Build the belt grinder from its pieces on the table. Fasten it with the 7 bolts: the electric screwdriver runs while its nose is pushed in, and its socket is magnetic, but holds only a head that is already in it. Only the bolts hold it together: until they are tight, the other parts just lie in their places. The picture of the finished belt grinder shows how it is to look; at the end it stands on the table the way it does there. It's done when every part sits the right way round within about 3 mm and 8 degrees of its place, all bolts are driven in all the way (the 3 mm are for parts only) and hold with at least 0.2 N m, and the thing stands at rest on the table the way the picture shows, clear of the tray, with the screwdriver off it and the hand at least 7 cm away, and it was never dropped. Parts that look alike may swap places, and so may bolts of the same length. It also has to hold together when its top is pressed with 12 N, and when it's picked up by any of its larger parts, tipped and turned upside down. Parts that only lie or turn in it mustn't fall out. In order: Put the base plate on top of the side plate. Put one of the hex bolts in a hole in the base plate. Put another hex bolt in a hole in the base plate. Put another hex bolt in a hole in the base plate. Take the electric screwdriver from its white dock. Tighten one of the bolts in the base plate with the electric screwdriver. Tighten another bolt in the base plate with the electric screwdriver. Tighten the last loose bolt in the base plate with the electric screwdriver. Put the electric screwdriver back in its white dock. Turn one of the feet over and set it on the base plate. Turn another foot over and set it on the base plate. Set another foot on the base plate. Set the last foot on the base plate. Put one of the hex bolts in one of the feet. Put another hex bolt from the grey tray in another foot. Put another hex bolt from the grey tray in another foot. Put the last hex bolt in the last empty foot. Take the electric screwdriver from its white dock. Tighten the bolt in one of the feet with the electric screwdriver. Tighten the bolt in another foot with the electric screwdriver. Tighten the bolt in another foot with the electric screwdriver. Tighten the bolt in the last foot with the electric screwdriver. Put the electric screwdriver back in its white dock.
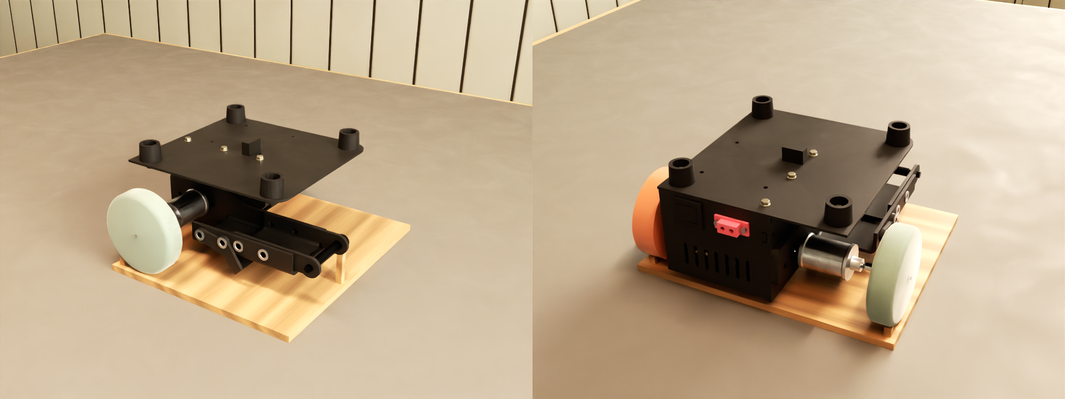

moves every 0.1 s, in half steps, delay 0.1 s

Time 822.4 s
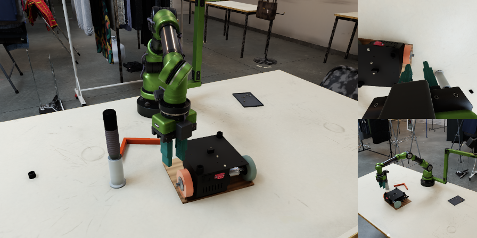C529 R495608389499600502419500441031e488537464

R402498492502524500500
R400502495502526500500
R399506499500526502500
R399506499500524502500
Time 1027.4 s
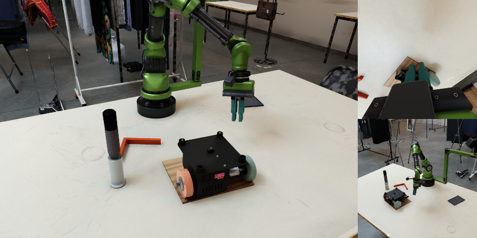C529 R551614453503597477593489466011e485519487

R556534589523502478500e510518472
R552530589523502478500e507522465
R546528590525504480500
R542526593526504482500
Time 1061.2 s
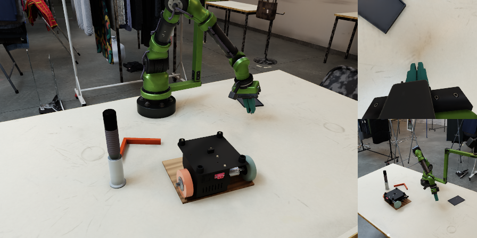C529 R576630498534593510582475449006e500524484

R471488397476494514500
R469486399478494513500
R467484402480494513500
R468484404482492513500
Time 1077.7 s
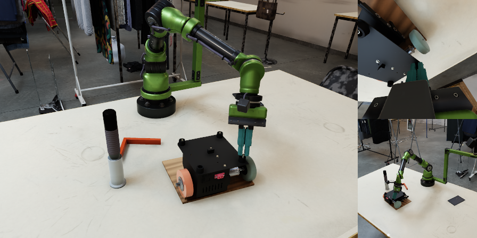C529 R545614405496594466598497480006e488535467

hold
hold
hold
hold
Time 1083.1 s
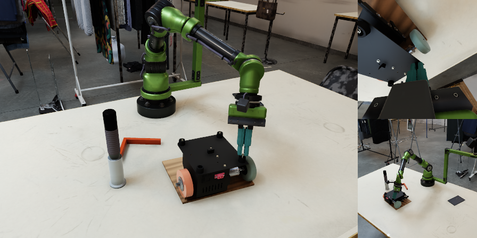C529 R545614405496594466598497480006e488534467

R500500502
R498500502
hold
R498500500
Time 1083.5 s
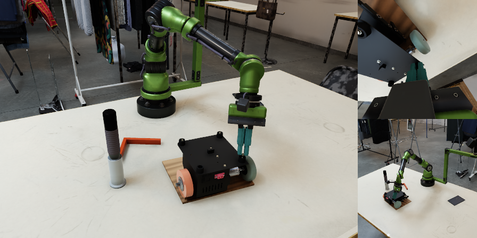C529 R545614405496594466598497480006e488534467

R498502500
R500502498
hold
R502502498
hold
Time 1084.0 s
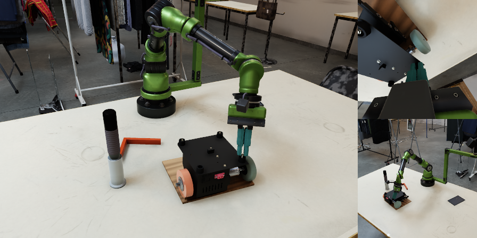C529 R545614405496594466598497480006e488534467

hold
hold
hold
hold
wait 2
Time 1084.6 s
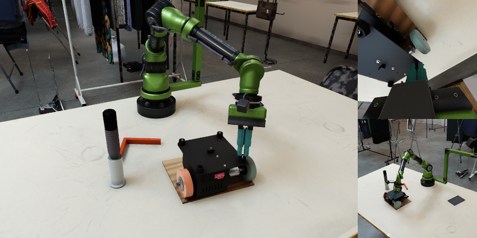C529 R545614405496594466598497480006e488535467

hold
hold
hold
hold
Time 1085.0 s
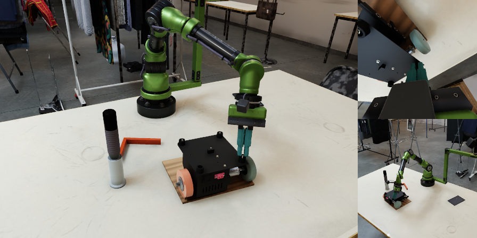C529 R545614405496594466598497480006e488535467

hold
hold
hold
hold
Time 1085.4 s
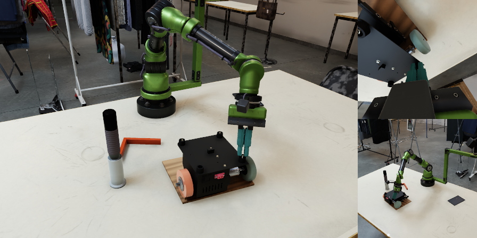C529 R545614405496594466598497480006e488535467

hold
hold
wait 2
R500500500500500500514
R500500500500500500505
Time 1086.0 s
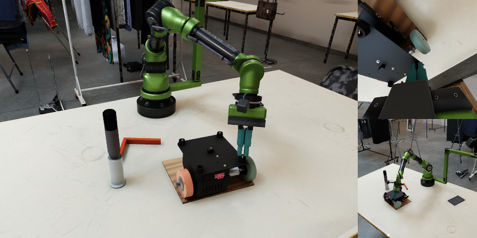C529 R545614405496594466598497480006e488535467

hold
hold
hold
hold
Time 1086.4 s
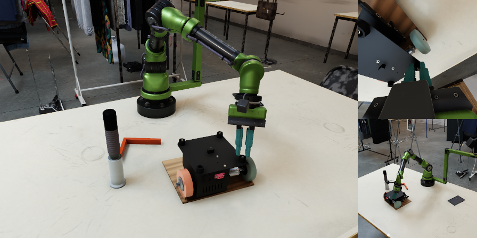C529 R545614405496594466598497480011e488535467

hold
hold
hold
hold
hold
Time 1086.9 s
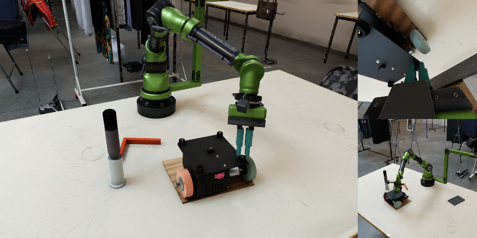C529 R545614405496594466598497480011e488535467

hold
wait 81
R500498500
R500494502
R500486502
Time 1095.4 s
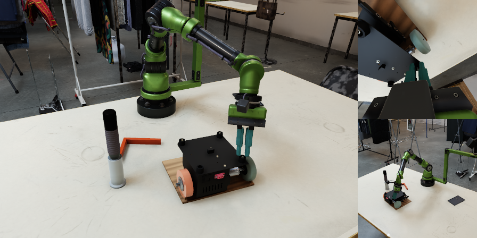C529 R545614405496594466598497480011e488535467

R500480502
R503476504496496503500
R505476507493490507500
R514478512486482512500
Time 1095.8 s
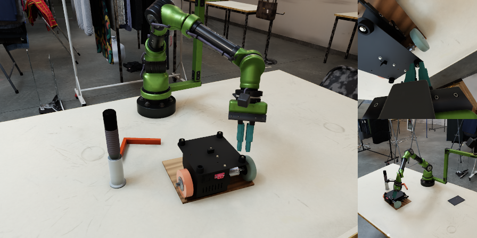C529 R545611405496594466598497480011e488533469

R520480515480476515500
R527480516475470520500
R531480518469464523500
R533480521467460523500e516482526
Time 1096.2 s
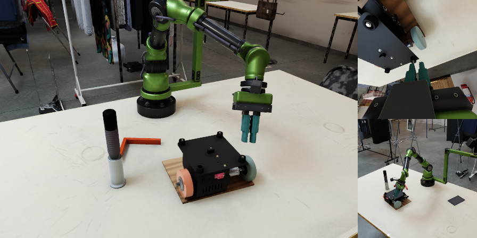C529 R549605408492587451600508498011e491529474

R533480521467460523500
R536480523467458523500
R536482523467458523500
R538482523467460521500
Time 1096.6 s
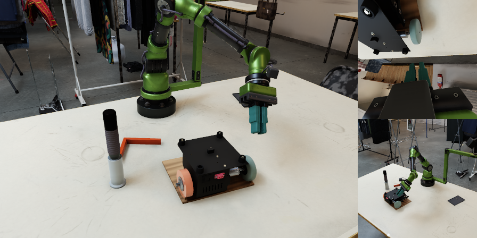C529 R557601413497571429593529524011e494525479

R538482523467458521500e508494513
R538482523467458521500
R537482521467460521500
R538484523466460519500
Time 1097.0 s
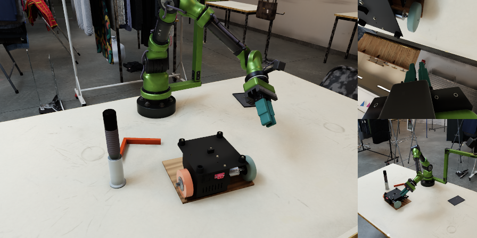C529 R565597418512551415575551541011e497523483

R536486525466458519500
R536486525466458517500
R536488527466460515500e500506488
R537492531464460515500
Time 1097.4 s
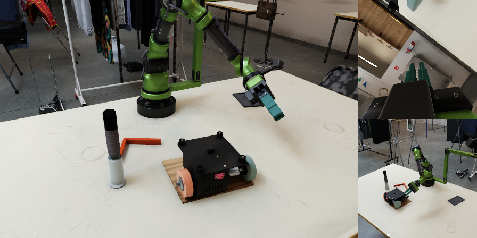C529 R573594423533532411552572545011e498523484

R537492533464458513500
R538492535463458510500
R536492537462458506500
R535492543462458504500
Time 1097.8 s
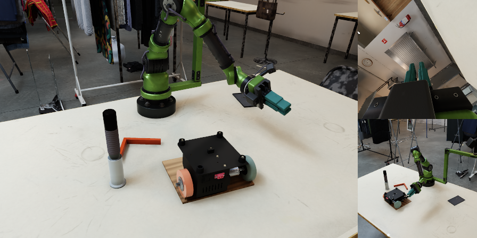C529 R581592431558512419531588536011e498525480

R533490548462458502500
R530490554461458498500
R527490557463458493500
R521488562462458491500
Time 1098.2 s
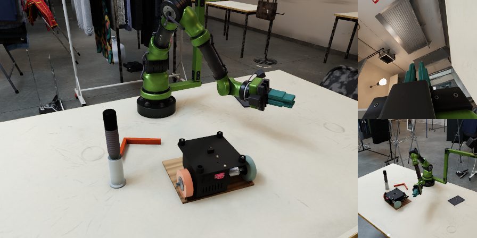C529 R589590441580492441522596517011e499530475

R518486564462458487500
R512488567461460485500
R508490568461460484500
R502490568461460484500
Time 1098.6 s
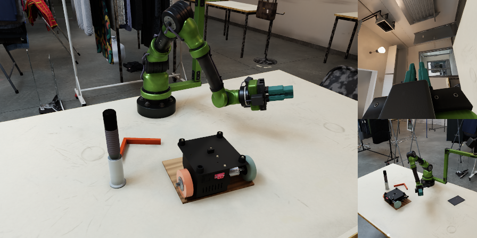C529 R592587455592472473528596496011e500536469

R498492571461462482504
R494496572461462480500
R490498572461462480500
R488502570461462480500e528518498
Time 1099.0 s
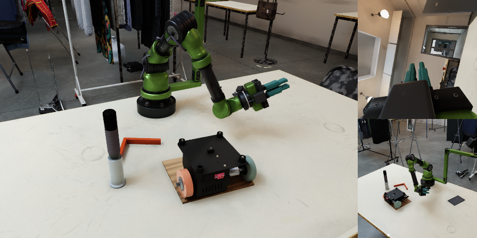C529 R592586469591458506542589481011e503543465

R486506569463464479500
R486510567463464479497
R486514567462464477500
R486518567462464477500
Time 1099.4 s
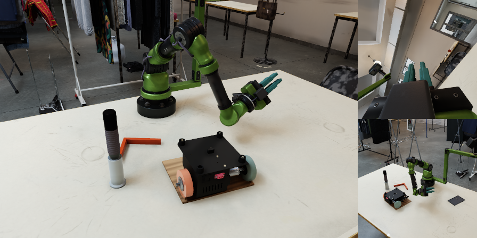C529 R589587486574452548564571471015e509547465

R485520565462464477500
R487520563462464475500
R487520561464462475500e545506528
R487522561466462475500
